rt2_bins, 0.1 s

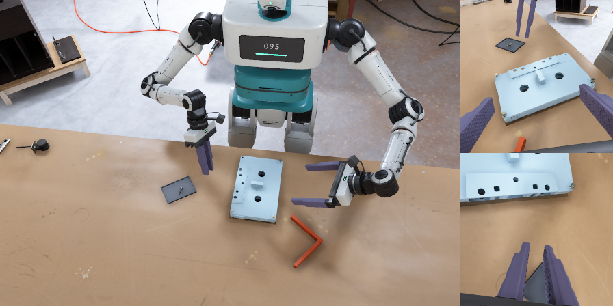R 408 -190 94, 41 16 -90, 89 -32 34, 21. L 469 141 157, -23 -82 -53, -96 27 -1, 128. Base. Camera 1151 72 1210, -59 -14 -80, -16 99 -5

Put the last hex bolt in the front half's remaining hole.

0 131 123 127 132 129 114 214 128 128 128 128 128 128 0 128 128 128
